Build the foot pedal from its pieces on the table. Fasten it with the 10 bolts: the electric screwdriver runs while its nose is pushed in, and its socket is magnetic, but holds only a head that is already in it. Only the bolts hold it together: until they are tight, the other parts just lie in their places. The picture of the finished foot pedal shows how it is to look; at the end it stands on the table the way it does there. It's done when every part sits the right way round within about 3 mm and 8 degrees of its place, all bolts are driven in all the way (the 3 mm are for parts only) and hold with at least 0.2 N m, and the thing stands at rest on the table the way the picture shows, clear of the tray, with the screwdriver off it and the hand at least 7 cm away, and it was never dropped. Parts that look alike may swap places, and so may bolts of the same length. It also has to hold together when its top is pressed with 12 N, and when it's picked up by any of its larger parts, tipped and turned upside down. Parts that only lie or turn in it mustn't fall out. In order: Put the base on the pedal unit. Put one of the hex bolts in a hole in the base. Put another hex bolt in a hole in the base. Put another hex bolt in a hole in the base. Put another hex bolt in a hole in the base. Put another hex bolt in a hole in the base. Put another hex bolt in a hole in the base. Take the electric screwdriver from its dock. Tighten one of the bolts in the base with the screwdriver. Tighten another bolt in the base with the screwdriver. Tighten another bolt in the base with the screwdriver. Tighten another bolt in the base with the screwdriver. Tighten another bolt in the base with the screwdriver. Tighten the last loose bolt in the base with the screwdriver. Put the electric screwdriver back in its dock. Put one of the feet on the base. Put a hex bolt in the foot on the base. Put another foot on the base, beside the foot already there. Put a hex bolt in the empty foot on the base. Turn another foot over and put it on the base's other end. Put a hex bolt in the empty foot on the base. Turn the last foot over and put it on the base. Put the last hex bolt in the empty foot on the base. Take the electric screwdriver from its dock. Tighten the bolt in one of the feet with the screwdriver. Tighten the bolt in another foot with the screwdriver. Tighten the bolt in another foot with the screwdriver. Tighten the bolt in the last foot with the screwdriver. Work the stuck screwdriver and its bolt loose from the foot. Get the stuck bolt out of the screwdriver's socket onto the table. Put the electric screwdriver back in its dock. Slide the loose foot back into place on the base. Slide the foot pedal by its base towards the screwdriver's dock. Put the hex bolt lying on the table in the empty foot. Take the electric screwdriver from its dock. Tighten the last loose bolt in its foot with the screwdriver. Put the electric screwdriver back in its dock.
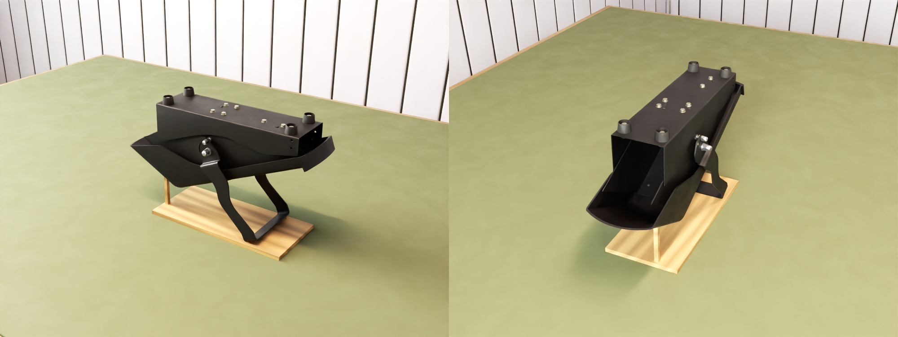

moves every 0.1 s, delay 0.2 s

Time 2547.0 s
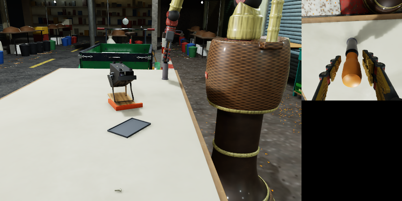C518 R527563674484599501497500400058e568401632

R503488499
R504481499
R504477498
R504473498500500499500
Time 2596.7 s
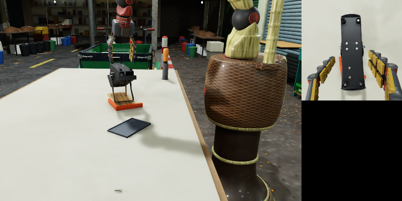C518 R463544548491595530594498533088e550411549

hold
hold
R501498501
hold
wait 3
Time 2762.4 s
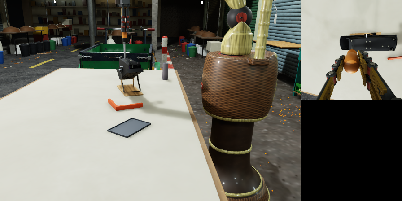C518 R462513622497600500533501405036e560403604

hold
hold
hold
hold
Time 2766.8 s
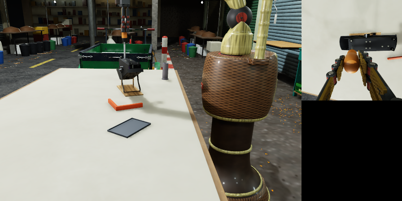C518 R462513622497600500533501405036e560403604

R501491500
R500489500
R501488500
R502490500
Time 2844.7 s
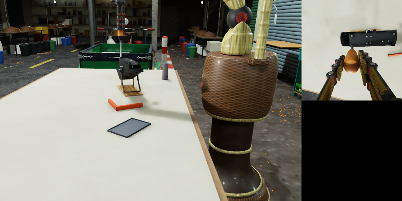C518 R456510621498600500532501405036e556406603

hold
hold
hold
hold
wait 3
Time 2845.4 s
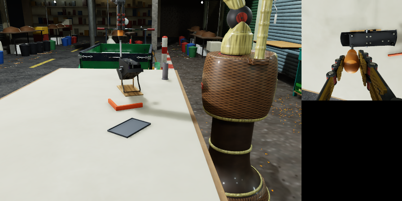C518 R456510621498600500532501405036e556406603

hold
hold
hold
hold
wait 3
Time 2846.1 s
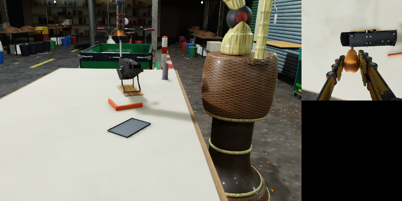C518 R456510621498600500532501405036e556406603

hold
hold
hold
hold
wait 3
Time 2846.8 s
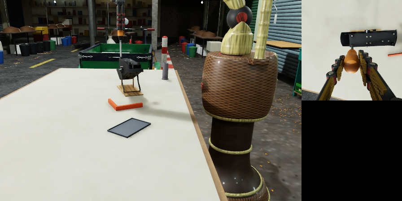C518 R456510621498600500532501405036e556406603

hold
hold
hold
hold
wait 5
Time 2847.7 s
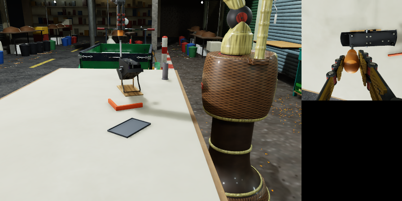C518 R456510621498600500532501405036e556406603

hold
hold
hold
hold
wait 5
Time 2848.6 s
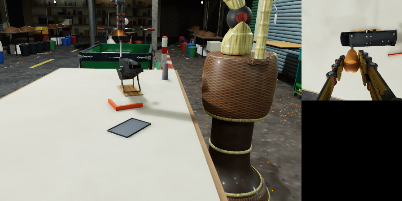C518 R456510621498600500532501405036e556406603

hold
hold
hold
hold
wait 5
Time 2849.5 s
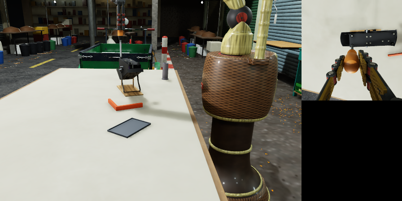C518 R456510621498600500532501405036e556406603

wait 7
R501498500
R501497500
hold
hold
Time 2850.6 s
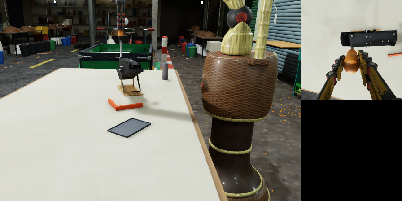C518 R456510621498600501532501405036e556406603

R502497500
hold
hold
R501498500
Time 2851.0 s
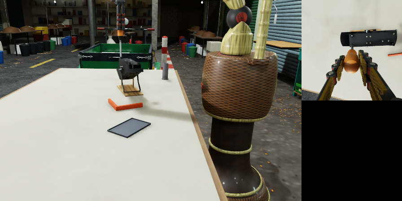C518 R456510621498600501532501405036e556405603

hold
hold
R501498501
hold
hold
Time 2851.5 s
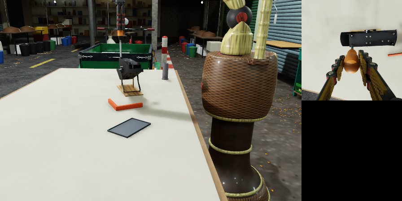C518 R456511620498600501532501405036e556405603

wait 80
R502498500
R502499500
hold
hold
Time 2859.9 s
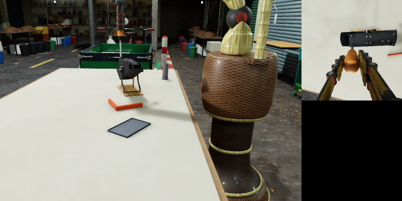C518 R456511620498600501532501405036e556405603

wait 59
R502501501
R502502501
hold
R501502500
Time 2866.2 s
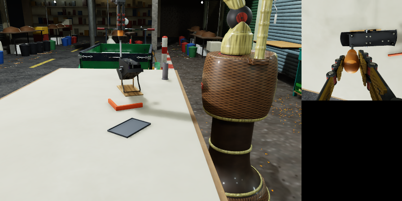C518 R456511620498600501532501405036e556405603

hold
R501503500
hold
R502502501
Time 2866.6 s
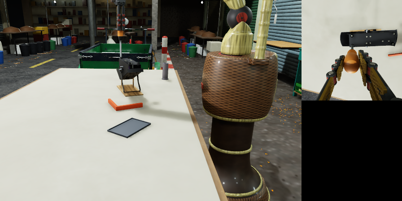C518 R456511620498600501532502405036e556406603

R502502501
hold
R502503501
hold
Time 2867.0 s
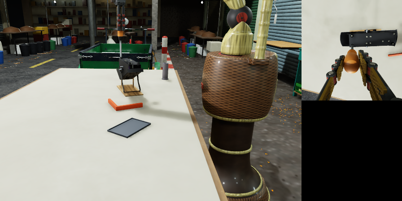C518 R456511620498600501532501405036e556406603

hold
hold
R501503500
hold
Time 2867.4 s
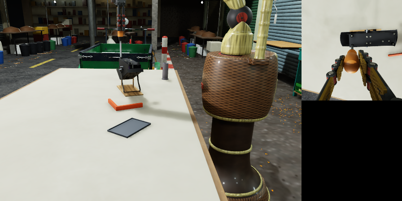C518 R457511620497600501532501405036e556406603

hold
hold
R502502501
hold
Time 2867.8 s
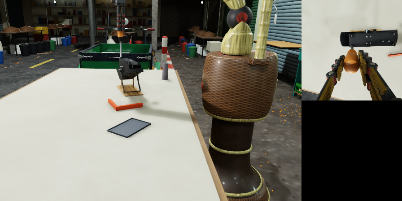C518 R456512620498600501532501405036e555406603

Re496508501
hold
hold
hold
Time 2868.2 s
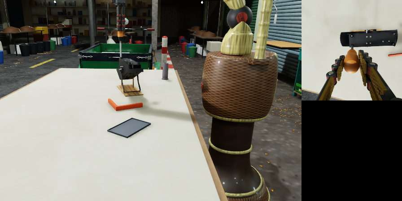C518 R456512620498600501532501405036e556406603

hold
R502503501
hold
hold
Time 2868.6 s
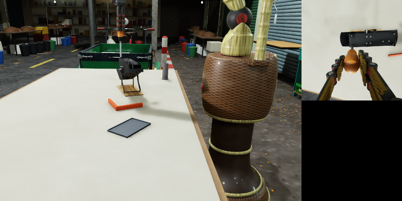C518 R456512620498600501532501405036e556407603

hold
R501503500
hold
hold
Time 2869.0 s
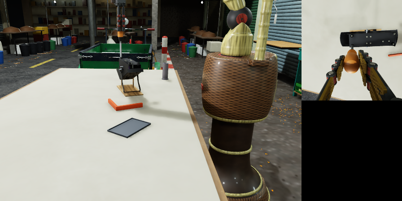C518 R457512620497600501532501405036e556407603

R502502501
hold
hold
hold
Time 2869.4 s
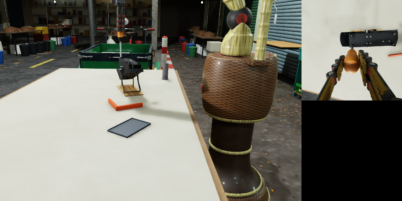C518 R456512620498600501532501405036e555407603

hold
hold
R502503500
hold
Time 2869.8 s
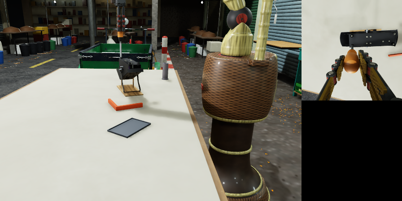C518 R456512620498600501532501405036e556407603

hold
hold
R501503501
hold
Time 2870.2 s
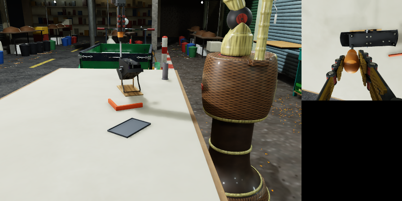C518 R457512620497600501532502405036e556407603

hold
hold
hold
hold
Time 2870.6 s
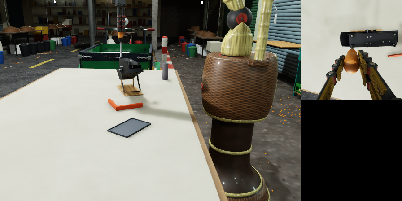C518 R456513620498600501532501405036e555407603

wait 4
R502501500
R502499500
R502498500
R502497501
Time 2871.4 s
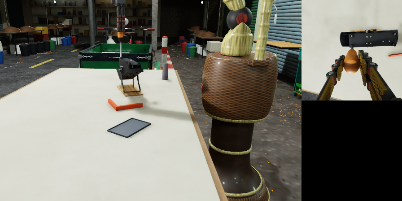C518 R456512620498600501532501405036e555407603

hold
hold
hold
hold
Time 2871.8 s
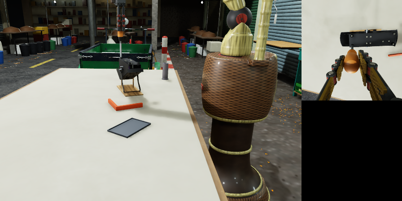C518 R456512620498600501532501405036e556407603

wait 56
R501498500
hold
hold
hold
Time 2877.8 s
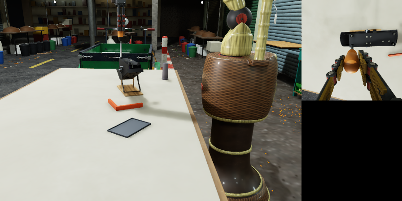C518 R457512620497600501532501405036e556407603

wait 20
R501497501
hold
R501496500
R501495500
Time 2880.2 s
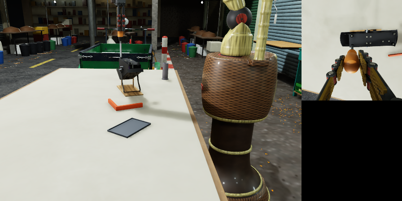C518 R456512620498600501532501405036e556407603

R501494500
R501493500
R501491501
R502493501
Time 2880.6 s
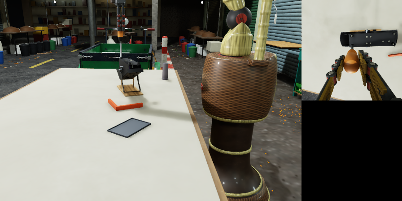C518 R456512620498600501532501405036e556407603

R501493501
R501494500
hold
hold
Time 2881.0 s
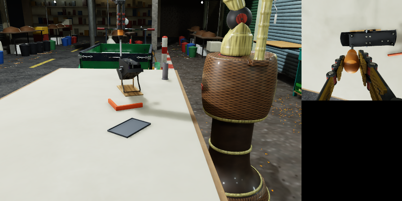C518 R457509620498600501532501405036e557406603

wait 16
R501496501
R499494501
R496493501
R493494499
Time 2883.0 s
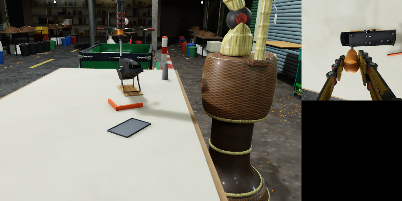C518 R456509620498600501532501405036e557406603

R490495498
R490494497
R493496498
hold
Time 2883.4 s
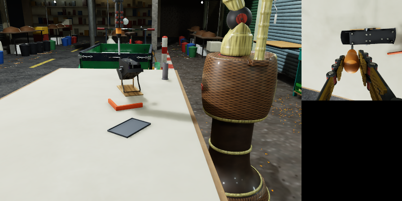C518 R453507620498600501532501405036e554407603

hold
hold
hold
hold
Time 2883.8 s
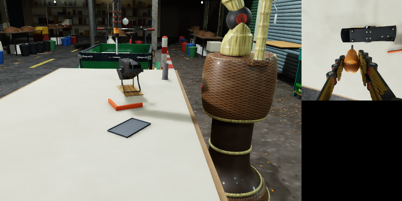C518 R451507619498600501532501405036e553408603

hold
hold
hold
hold
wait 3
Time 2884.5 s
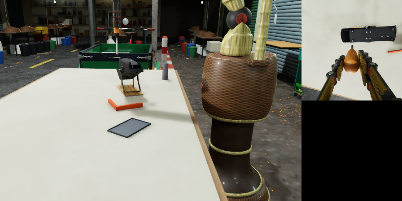C518 R451507619498600501532501405036e553408603

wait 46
R503495502
R505491504
R513488509
R522488516
R532491525
R540494532
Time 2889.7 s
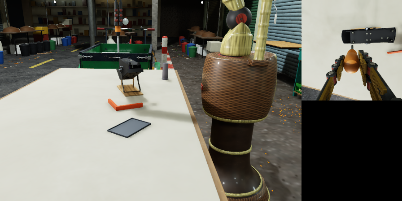C518 R454504621498600501532501405036e555407603

R544497535
R545500535
R545503534500500499500
R545504535
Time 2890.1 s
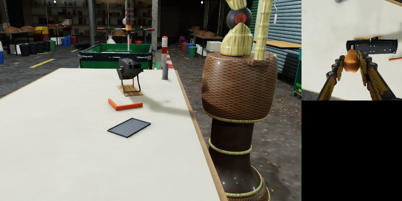C518 R470503634497600500532501405036e567401606

R545506535
R546508534
R546510532
R547512531
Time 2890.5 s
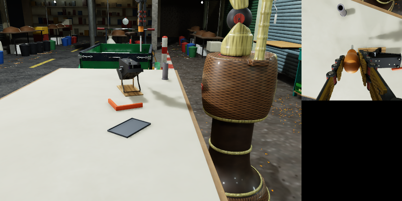C518 R487506647497600500532500405036e578396609

R546513530
R546513531
R545514531
R544516530
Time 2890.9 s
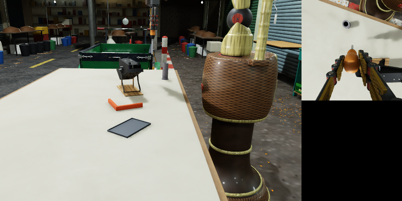C518 R506512660497600499532500405036e587394611

R539518526
R532518521
R522515515
R513512508
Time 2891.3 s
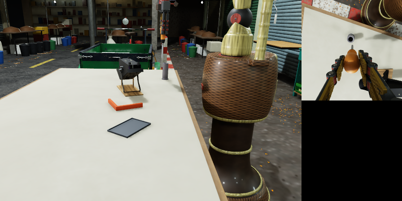C518 R522519672497600499532500405036e593394614

R506507502
R502502499500500500500
hold
R501497499
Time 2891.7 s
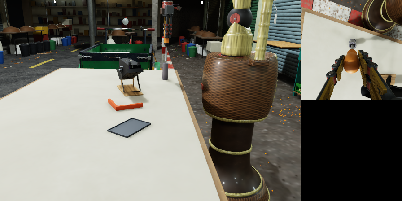C518 R527525675498600500532500405036e593395616

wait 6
R501497499
hold
hold
hold
hold
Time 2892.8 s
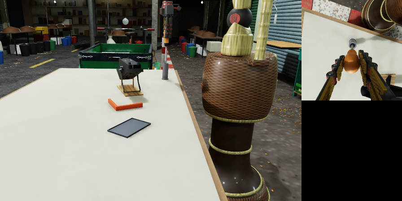C518 R527525675498600499532500405036e593395616

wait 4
R501498499
R501501499
R501506498
R500512498
R500517498501500501500
R501523498
R503528498
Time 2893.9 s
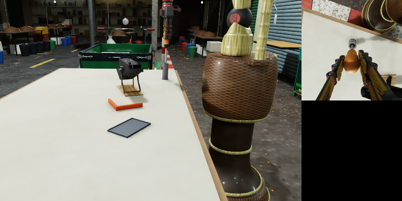C518 R527528675498600499532500405036e592396617

R503530498500500500500
R502531499
R501529498
R501527498
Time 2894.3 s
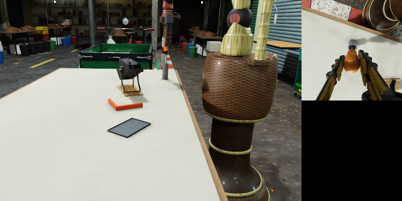C518 R527539675497600500532501405036e587399621

R501520498
R501513499
R501508499
R500505500
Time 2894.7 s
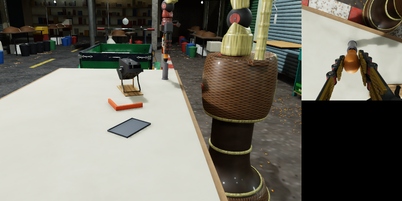C518 R527551674497600500532501405036e581403626

R500504499
R500502499
R501501498
hold
